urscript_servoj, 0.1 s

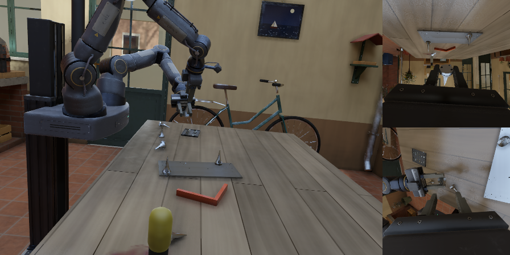R joints -30 34 -26 95 30 63 -23, 454 -38 274, -13 52 -85, 22 -82 -53, 44. L joints 50 59 53 118 3 14 -103, 444 41 180, 24 -86 -45, 97 22 8, 32. Torso joints 550. Base. Camera 498 -1214 415, -2 97 -23, 99 4 9
servoj([-0.5299, 0.6012, -0.4596, 1.6559, 0.5290, 1.1020, -0.3935]) # right
rq_move(154) # right
servoj([0.8720, 1.0314, 0.9245, 2.0584, 0.0552, 0.2388, -1.7994]) # left
rq_move(181) # left
set_torso([0.550])
set_base([0.000, 0.000, 0.0000])

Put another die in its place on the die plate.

servoj([-0.5270, 0.5987, -0.4495, 1.6779, 0.5368, 1.0884, -0.4095]) # right
servoj([0.9109, 1.1474, 1.0045, 2.0858, 0.0903, 0.1866, -1.7946]) # left
rq_move(203) # left
set_base([0.000, 0.000, 0.0001])
